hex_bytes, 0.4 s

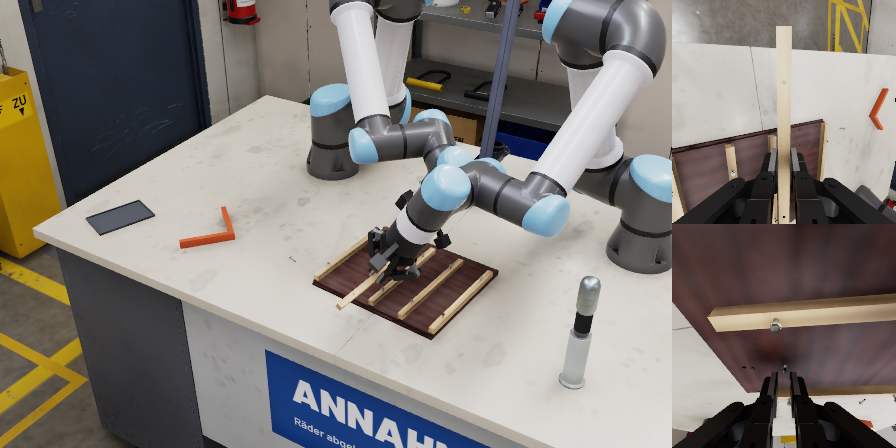R 127 979 1476, -37 86 34, -68 0 -73, 13. L 71 898 1241, -39 87 31, -68 -50 53, 12. Camera 1026, -1 54 84, 100 2 0

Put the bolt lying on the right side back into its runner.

85A80B85E80C7B77F8D8F8007F67FD8008017FFFFF
